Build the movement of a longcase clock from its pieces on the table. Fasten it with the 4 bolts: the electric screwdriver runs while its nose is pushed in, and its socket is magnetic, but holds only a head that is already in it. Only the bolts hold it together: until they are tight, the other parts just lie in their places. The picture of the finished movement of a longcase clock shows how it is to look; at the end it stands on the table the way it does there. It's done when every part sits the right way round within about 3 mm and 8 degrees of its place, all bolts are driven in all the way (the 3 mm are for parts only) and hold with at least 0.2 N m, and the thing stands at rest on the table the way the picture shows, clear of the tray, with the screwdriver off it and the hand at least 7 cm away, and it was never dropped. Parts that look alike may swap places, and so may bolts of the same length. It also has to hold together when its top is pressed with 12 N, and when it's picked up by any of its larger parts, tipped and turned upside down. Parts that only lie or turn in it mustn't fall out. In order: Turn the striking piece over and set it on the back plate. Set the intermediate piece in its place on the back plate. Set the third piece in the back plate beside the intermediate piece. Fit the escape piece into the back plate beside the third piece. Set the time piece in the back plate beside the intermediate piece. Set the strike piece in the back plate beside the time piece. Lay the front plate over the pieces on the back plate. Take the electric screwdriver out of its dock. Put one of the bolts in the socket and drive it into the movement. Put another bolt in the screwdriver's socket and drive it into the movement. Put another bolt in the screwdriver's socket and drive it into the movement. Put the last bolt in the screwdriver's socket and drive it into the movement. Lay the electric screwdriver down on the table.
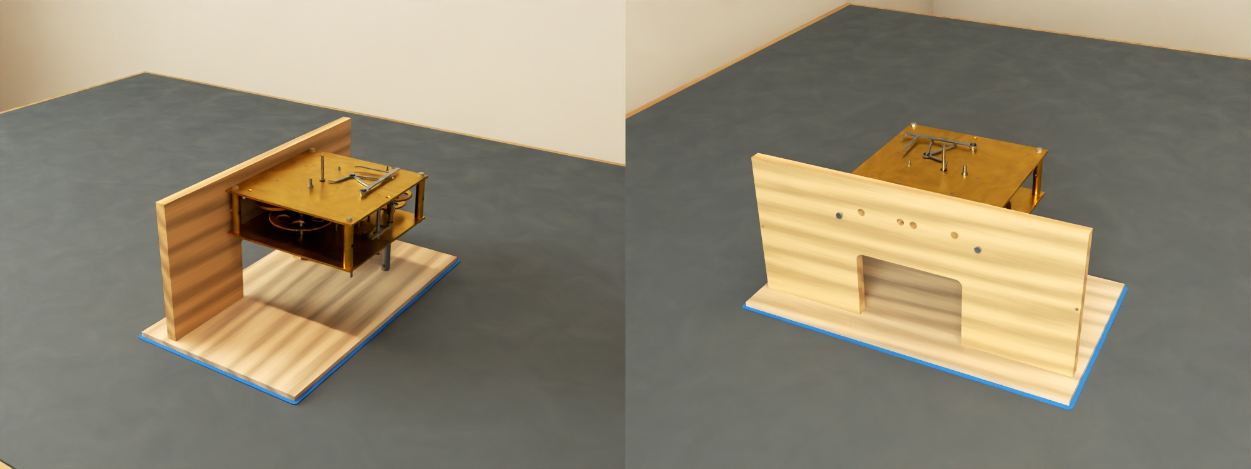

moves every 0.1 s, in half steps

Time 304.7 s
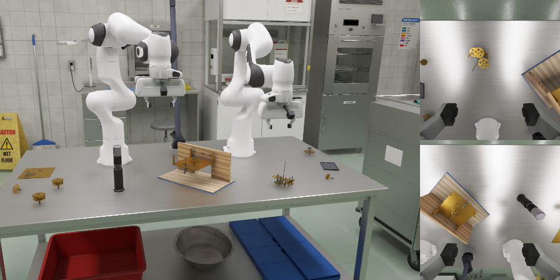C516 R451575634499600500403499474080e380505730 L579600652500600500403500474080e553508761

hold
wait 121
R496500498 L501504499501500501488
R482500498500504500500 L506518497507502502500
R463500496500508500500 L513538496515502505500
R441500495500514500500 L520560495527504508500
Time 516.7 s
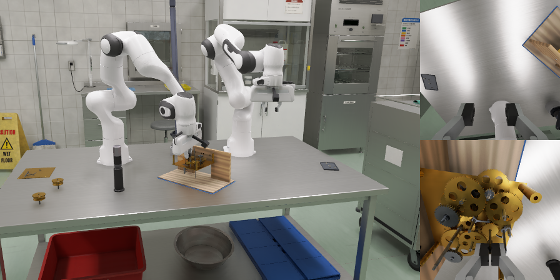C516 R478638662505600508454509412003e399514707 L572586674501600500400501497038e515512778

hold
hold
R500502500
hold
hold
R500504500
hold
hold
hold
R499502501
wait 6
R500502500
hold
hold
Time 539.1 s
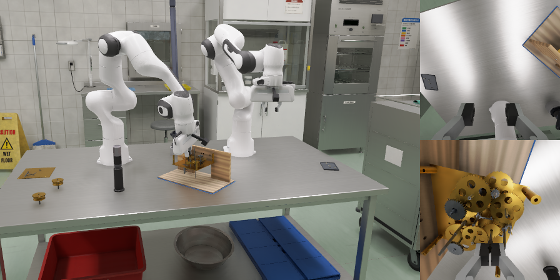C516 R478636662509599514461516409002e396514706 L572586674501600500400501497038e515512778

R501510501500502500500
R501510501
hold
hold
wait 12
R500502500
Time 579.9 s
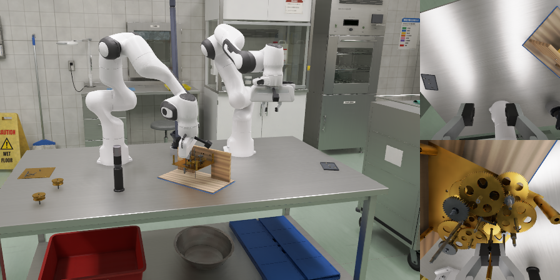C516 R478639662500599517480516403002e398516702 L572586674501600500400501497038e515512778

R499502501
hold
hold
R500502500
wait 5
Re507500507
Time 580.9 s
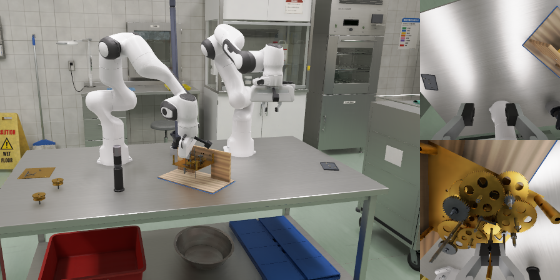C516 R478639662500599517480517403002e398516702 L572586674501600500400501497038e515512778

hold
hold
hold
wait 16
R500502500499498501500
R500502500493494501500
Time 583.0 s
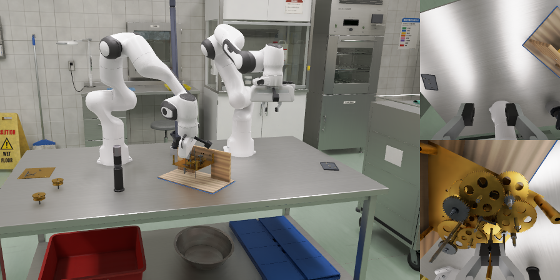C516 R478639662500599517480516403002e399516703 L572586674501600500400501497038e515512778

R500500500489492502500
R499500499489492502500
R499500499491492503500
hold
hold
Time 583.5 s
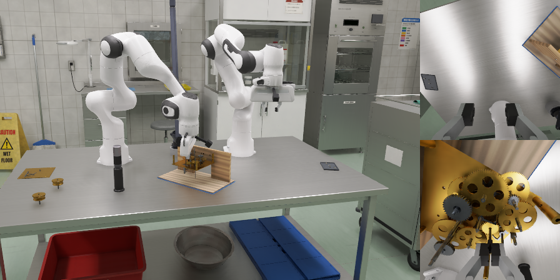C516 R478639662497600509486509401002e399515704 L572586674501600500400501497038e515512778

hold
hold
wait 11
R501500501
R503500503
R503500506
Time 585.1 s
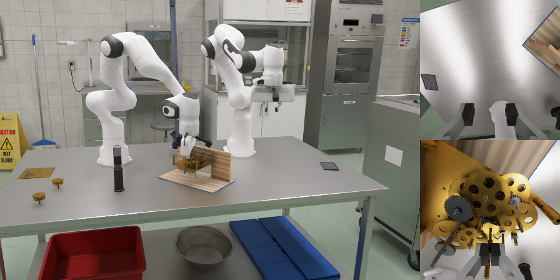C516 R478639662497600509486509401002e399515705 L572586674501600500400501497038e515512778

hold
R501500504
R501500504
hold
hold
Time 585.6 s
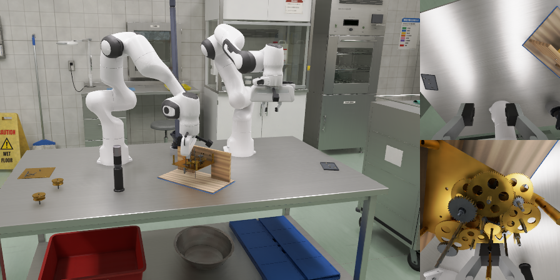C516 R478639663497600509486508401002e399515705 L572586674501600500400501497038e515512778

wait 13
R501500501501500499500
R500500500506500497500
R499500499509500497500
R499500496509500497500
hold
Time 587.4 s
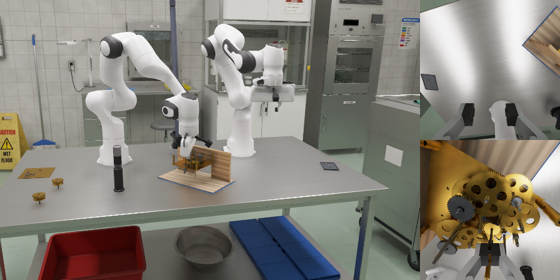C516 R478639662499599513487513402002e399515704 L572586674501600500400501497038e515512778

R499500499497500497500
R497500500493502496500
hold
hold
hold
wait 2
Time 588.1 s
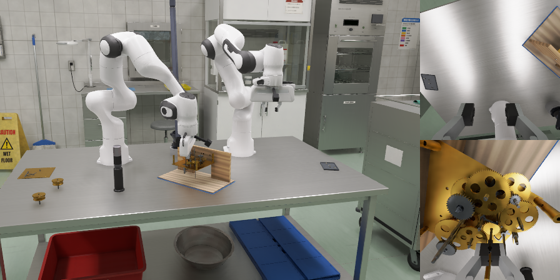C516 R478639662501599510486511402002e398515705 L572586674501600500400501497038e515512778

hold
hold
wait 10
R501500501499500501500
R501500504
hold
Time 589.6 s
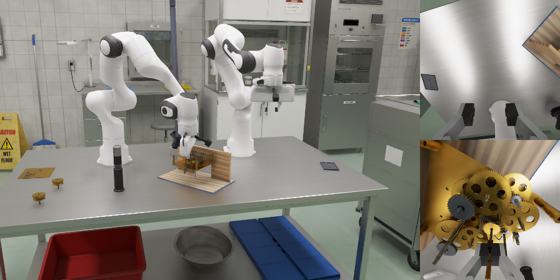C516 R478639663500600510486510401002e399515705 L572586674501600500400501497038e515512778

R501500504
hold
hold
hold
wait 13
R500500500504500499500
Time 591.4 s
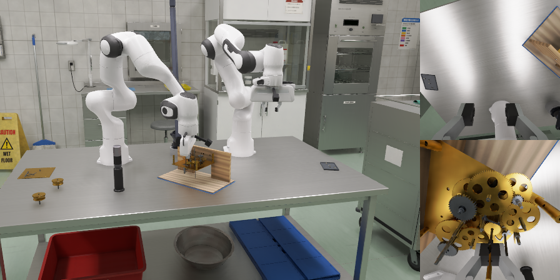C516 R478639663500600510486510401002e399515705 L572586674501600500400501497038e515512778

R499500499509500497500
R500500497509500497500
R500500497507500496500
R499500499500500497500
R497500500493500498500
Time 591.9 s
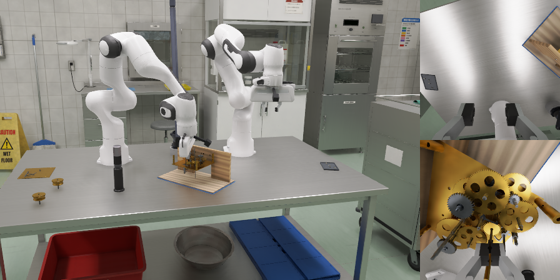C516 R478639662503599514486514402002e398515704 L572586674501600500400501497038e515512778

R499500501492500500500
hold
hold
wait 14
R501500501
R501500504
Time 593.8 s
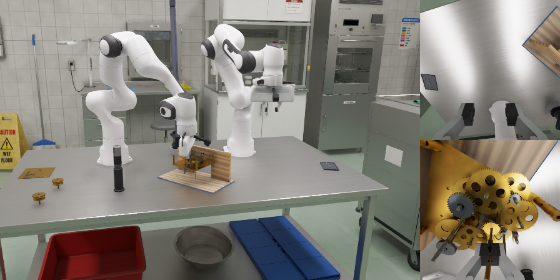C516 R478639663503599510486511402002e398515705 L572586674501600500400501497038e515512778

hold
R501500504
hold
hold
hold
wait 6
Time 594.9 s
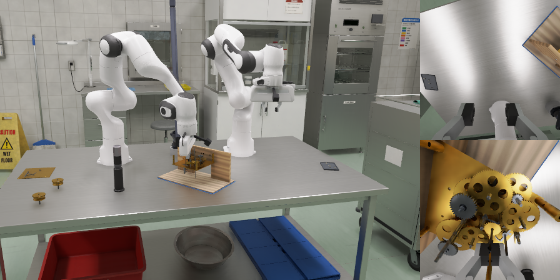C516 R478639663503599510486510402002e398514705 L572586674501600500400501497038e515512778

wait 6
R501500501501498501500
R501500499503498506500
R501500499504500507500
R503500500505500509500
hold
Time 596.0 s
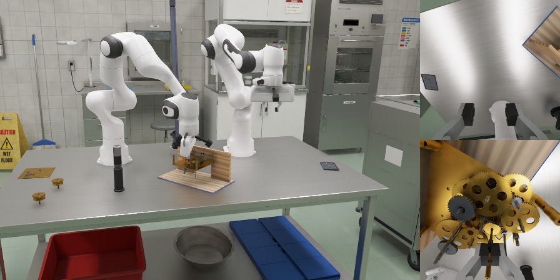C516 R479638663498599512486512402002e399515704 L572586674501600500400501497038e515512778

hold
R500502500
hold
hold
hold
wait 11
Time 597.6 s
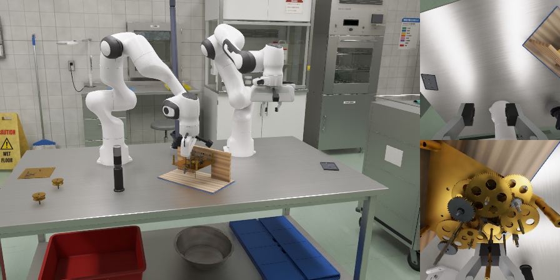C516 R479639662498599512486512402002e399516704 L572586674501600500400501497038e515512778

R500500503
R498500504
hold
hold
hold
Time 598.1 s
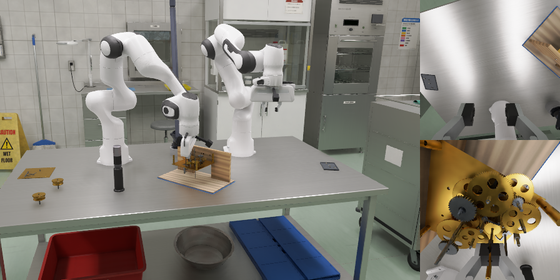C516 R479639663498599512486512402002e399515704 L572586674501600500400501497038e515512778

hold
hold
hold
hold
hold
hold
hold
hold
hold
hold
hold
R501500501
R503500500
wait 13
R501500501501500499514
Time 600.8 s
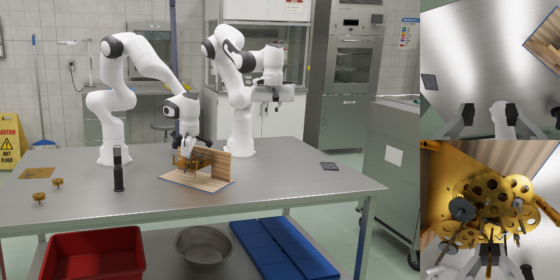C516 R479639663497599512486512402002e399515704 L572586674501600500400501497038e515512778

R501500501501500499506
hold
R500500497
hold
hold
hold
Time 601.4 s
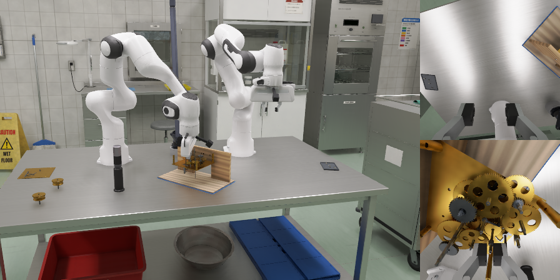C516 R479639663498599513486513402007e399516704 L572586674501600500400501497038e515512778

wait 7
R500494500
R500486497
R500474497
R499466496499500501500
R499464496
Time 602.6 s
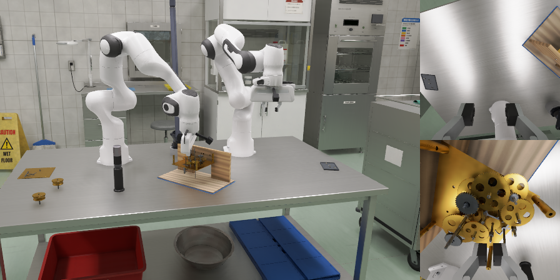C516 R479634662498599513486512402007e398514707 L572586674501600500400501497038e515512778

R500470494
R500482497
hold
hold
hold
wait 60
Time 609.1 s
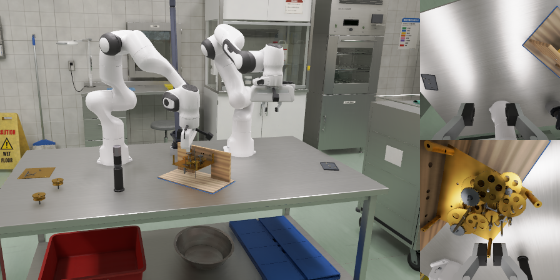C516 R479630662497599512486512402007e397513709 L572586674501600500400501497038e515512778

R501502507497502500500
R505508520490506498500
R506512530483508497500
R505514531482508498500
R505510523486508500500
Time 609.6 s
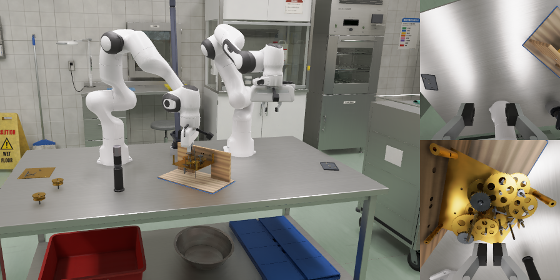C516 R480632667499600501480501402007e397512712 L572586674501600500400501497038e515512778

R502506511
R501502501
hold
hold
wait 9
R500506500
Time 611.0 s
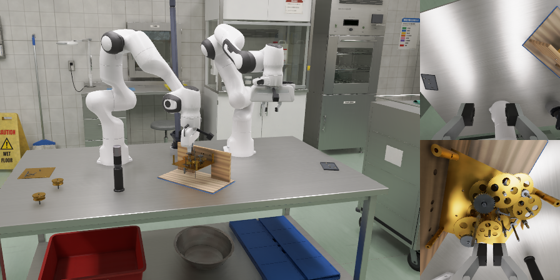C516 R480633668499600500479500402007e397512713 L572586674501600500400501497038e515512778

R500512500
R499518501
R499518501500500497500
R499518501
R499516501
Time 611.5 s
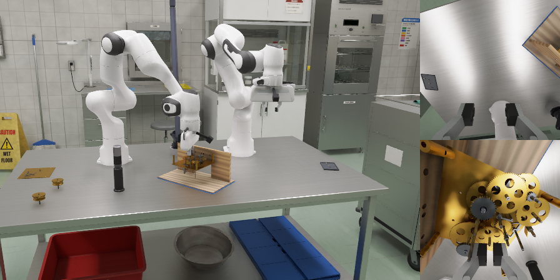C516 R480637668500600500479500402007e398513710 L572586674501600500400501497038e515512778

R501512501
hold
R500500500
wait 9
R500500500500500500497
hold
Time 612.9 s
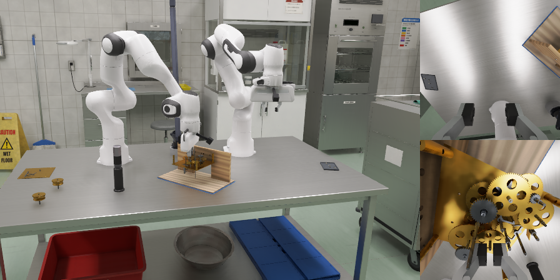C516 R480638668500600500479500402007e399513710 L572586674501600500400501497038e515512778

hold
hold
hold
hold
R500500500500500500497
hold
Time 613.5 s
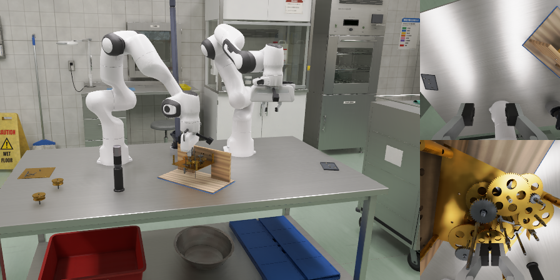C516 R480638668500600500479500402002e399513710 L572586674501600500400501497038e515512778

hold
R500500500500500500505
hold
hold
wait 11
R500500500501496501500
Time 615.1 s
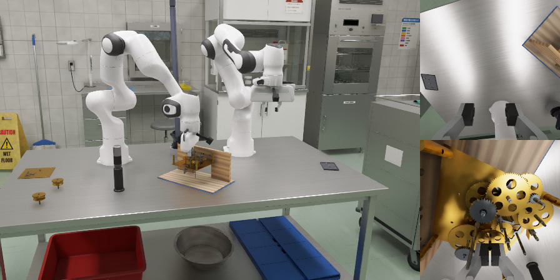C516 R480638668500600500479500402002e399513710 L572586674501600500400501497038e515512778

R501500499503488503500
R501502499504484504500
R501502499503484506500
R501502499501488504500
hold
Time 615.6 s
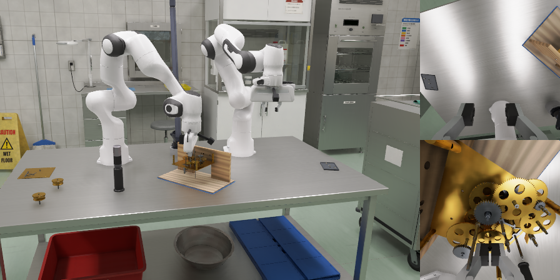C516 R480638668496600502491501400002e400514708 L572586674501600500400501497038e515512778

hold
hold
hold
hold
hold
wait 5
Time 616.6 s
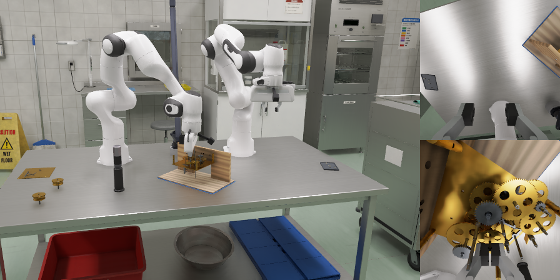C516 R480638668496600502492502400002e400514708 L572586674501600500400501497038e515512778

hold
hold
hold
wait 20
R500502500500500500514
R500502500500500500506
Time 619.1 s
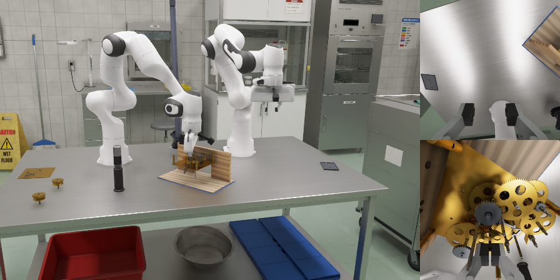C516 R480638668496600502492502400002e400514708 L572586674501600500400501497038e515512778

hold
R500500500500500500496
hold
hold
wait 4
R500500500500500500503
